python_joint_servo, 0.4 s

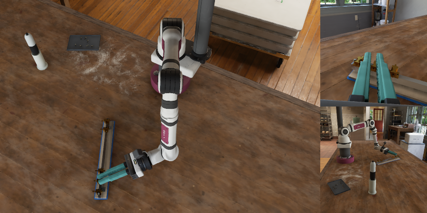R joints -27 70 97 -136 90 -35, 523 14 816, 74 -65 -18, -66 -75 -6, 9. Camera 763 382 1848, -48 -27 -84, -49 87 -1
arm.servo_j([-0.464, 1.220, 1.698, -2.373, 1.563, -0.615])
arm.gripper.move(0.009)

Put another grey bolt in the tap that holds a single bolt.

arm.servo_j([-0.464, 1.139, 1.729, -2.122, 1.554, -0.752])
arm.gripper.move(0.010)
